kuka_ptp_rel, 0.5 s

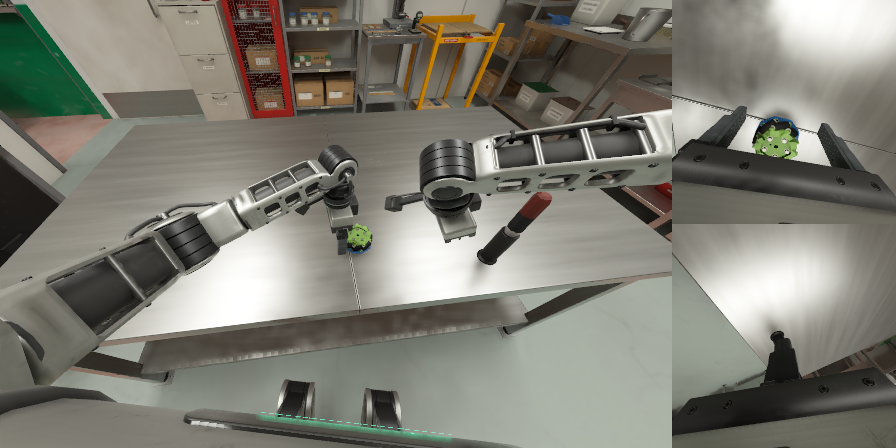R joints 98 35 -112 118 66 -95 -15, 429 -199 161, 32 -42 -85, 95 21 24, 0. L joints 53 11 -62 77 -130 98 160, 472 34 51, 0 0 -100, 96 27 0, 100. Torso joints 405. Base. Head 5 50. Camera 117 7 514, 64 6 -77, 9 -100 0

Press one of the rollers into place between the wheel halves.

R: PTP_REL {A1 -5.77, A2 -10.55, A3 -15.86, A4 7.86, A5 -35.77, A6 7.41, A7 -3.34}
L: GRIP(100.0)
